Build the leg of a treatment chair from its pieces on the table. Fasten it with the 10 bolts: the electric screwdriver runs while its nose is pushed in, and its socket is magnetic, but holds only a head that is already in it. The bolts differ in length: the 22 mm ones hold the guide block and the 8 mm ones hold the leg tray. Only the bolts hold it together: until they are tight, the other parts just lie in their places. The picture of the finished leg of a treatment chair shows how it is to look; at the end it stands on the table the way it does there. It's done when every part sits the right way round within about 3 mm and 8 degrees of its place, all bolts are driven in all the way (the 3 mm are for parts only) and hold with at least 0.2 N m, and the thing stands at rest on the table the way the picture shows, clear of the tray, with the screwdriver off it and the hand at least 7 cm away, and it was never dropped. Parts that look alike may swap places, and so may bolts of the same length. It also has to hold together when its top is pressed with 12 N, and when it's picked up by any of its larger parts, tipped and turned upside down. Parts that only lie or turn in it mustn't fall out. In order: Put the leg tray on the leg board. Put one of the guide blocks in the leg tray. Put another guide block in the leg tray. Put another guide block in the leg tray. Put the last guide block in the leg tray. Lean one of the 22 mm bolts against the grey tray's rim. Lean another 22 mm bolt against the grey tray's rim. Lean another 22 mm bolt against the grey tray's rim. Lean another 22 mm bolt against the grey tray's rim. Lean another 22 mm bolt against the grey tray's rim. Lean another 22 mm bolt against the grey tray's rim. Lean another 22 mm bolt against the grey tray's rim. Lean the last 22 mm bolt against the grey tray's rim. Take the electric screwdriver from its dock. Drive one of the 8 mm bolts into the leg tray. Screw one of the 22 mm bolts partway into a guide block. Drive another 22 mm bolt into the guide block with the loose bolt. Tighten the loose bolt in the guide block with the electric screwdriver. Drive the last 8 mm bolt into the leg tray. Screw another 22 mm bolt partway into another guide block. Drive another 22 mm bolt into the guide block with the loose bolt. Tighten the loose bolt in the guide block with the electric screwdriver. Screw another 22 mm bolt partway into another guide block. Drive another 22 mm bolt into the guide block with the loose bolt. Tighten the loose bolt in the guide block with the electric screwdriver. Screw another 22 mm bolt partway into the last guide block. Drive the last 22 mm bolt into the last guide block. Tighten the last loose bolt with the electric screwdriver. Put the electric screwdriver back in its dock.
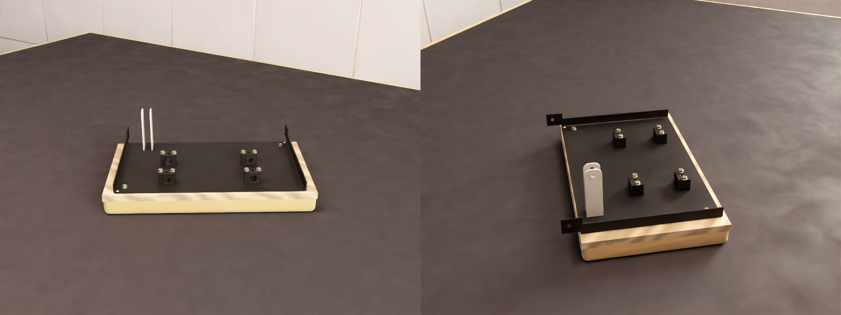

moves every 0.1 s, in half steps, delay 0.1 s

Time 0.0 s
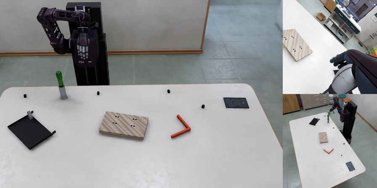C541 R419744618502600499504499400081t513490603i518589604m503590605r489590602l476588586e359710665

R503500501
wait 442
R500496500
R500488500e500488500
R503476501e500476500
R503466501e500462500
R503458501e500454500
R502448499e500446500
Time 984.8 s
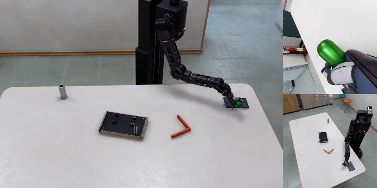C541 R663812584598503482487579440000t530554586i517531558m505529558r492526554l482525552e563791636

R499500503
hold
hold
R500500504l501508487
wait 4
Re552506585
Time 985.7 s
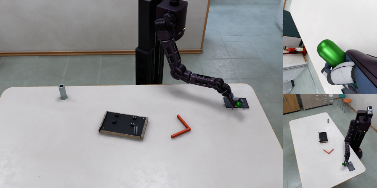C541 R663812584598504483487579440000t530554586i517531558m505529558r492526554l482525552e563791635

hold
hold
hold
hold
Rr499510493
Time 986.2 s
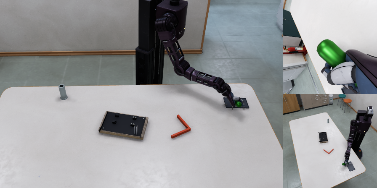C541 R663812585598504483487579441000t530554586i517531558m505529558r492526554l482525552e570792646

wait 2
Rl500508487
R500496500
R499490498i500508487
R499482496e493500488
R499476496
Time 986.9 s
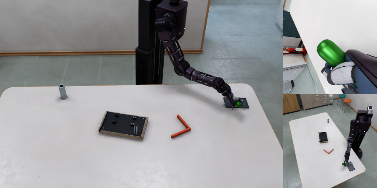C541 R663812584598504482486579441000t530554586i517531558m505529558r492526554l482525552e570792646

R499480498e492500484
hold
Rr499510492
hold
hold
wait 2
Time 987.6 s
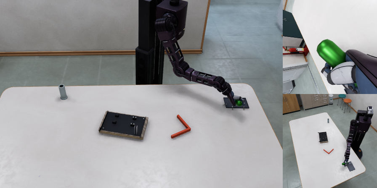C541 R663809583598503482487579440000t530554586i517530558m505529558r493526554l482525552e568792643

hold
hold
hold
hold
hold
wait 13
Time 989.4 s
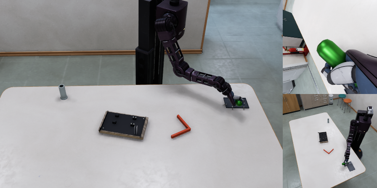C541 R663809583598503482487579440000t530554586i517530558m505529558r493526554l482525552e568792643

hold
hold
hold
hold
hold
hold
Rl501508487
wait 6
Rr498510493
hold
hold
hold
hold
Rr499510492
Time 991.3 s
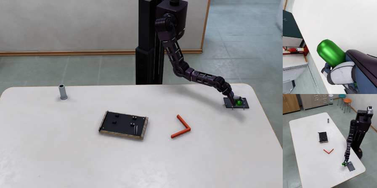C541 R663809583598503482487579440000t530554586i517530558m505529558r492526554l482525552e568792643

hold
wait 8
Rl500508487
hold
hold
hold
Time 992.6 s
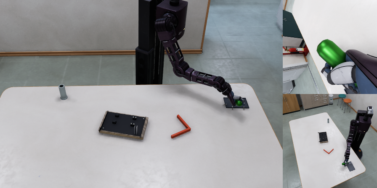C541 R663809583598503482487579440000t530554586i517530558m505529558r492526554l482525552e568792643

hold
hold
hold
Rr499510492
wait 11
Rl501508486
hold
Rr499510493
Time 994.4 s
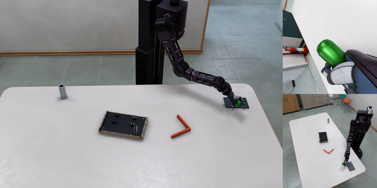C541 R663809583598503482487579440000t530554586i517530558m505529558r492526554l482525552e568792643

Ri501509488
R496494500
R483484489501502502500e487502488
R465472475503506501500
R441464459503508503500
R422464449503510503500e455508472
R407470444504512505500
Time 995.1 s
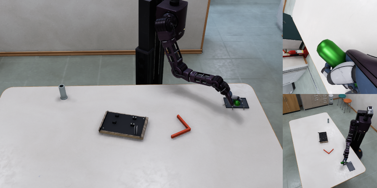C541 R657805579598504479484580442000t530554586i517531558m505529558r492526554l482525552e565792641

R403476443503514503500m499511493
R402484446501514504500
R402488448500514504500e440504478
R401490450500514504500r499510492l500508487
R401490455500514504500
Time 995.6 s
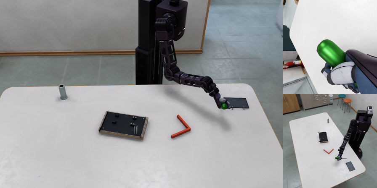C541 R634801565595507469476580445000t530554586i517531558m504529558r492526554l482525552e551794636

R399492460499514503500
R397492463497514503500
R400494464497512503500e434496491
R400494464496512506500i500509488m500511492
R399492466496514506500
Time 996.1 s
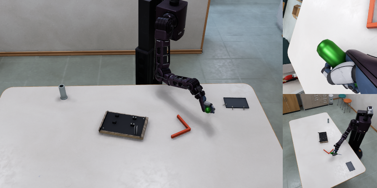C541 R610799554591509458468579447000t530554586i517531558m504529558r493526554l482525552e536795633

R395490472496514506500
R394488475493514505500e433492505
R392490476493514505500
R390490476491514505500
R391488478492512507500
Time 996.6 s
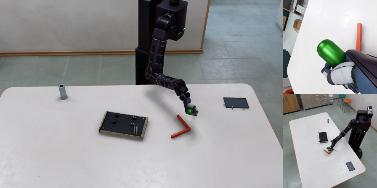C541 R584798546585510448459575448000t530554586i517531558m504529558r493526554l482525552e521793634

R391484480492512507500
R394482481492514507500e442482512
R393484484490514508500
R394482486488514509500
R392482488488514509500
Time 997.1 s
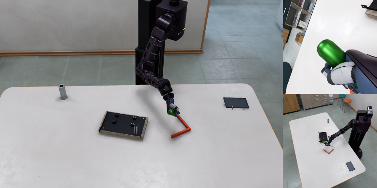C541 R557795540578511439450569448000t530554586i517531558m504529558r493526554l482525552e506789637

R391480491488514509500
R392478493489514511500e450476520
R393476495489512511500
R395474496487512511500
R397474499485514512500m500511492
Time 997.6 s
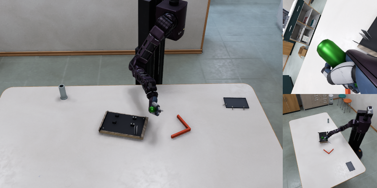C541 R530791537571510430439559447000t530554586i517531558m504529558r493526554l482525552e494784643

R397472501485514512500
R397472506485514512500i500508487e462474523
R395470511485514512500
R396468515484512515500l501508486
R397468517484512515500
